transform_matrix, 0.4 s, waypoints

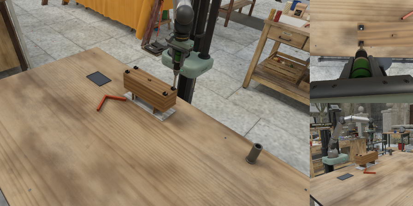R 483 330 1082, 0 -1 -100, 12 -99 1, 33. Base. Camera 1249 896 1620, -57 -51 -65, -70 71 6
matrix: 0.993 0.121 0.001 0.483 0.121 -0.993 -0.006 0.330 0.001 0.006 -1.000 1.082; gripper: 0.033
base: 0.000 0.000 0.000

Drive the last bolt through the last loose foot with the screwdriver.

matrix: 0.997 0.078 0.002 0.482 0.078 -0.997 -0.005 0.334 0.001 0.006 -1.000 1.084; gripper: 0.023
